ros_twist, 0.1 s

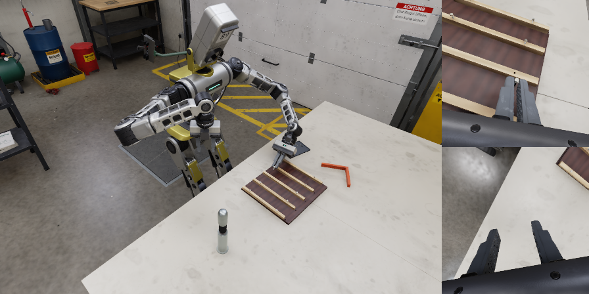R 328 -291 308, 0 0 -100, 76 65 0, 44. L 469 51 61, 4 -80 -60, -100 -5 -1, 6. Base. Camera 929 -897 1011, -51 59 -63, 76 65 0

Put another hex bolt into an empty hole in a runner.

right_twist: {linear: {x: 0.000, y: 0.000, z: 0.000}, angular: {x: 0.00, y: 0.00, z: 0.00}}
right_gripper: {position: 0.044}
left_twist: {linear: {x: 0.009, y: -0.044, z: 0.001}, angular: {x: 0.00, y: 0.00, z: 0.00}}
left_gripper: {position: 0.000}
cmd_vel: {linear: {x: 0.000, y: 0.000}, angular: {z: 0.00}}
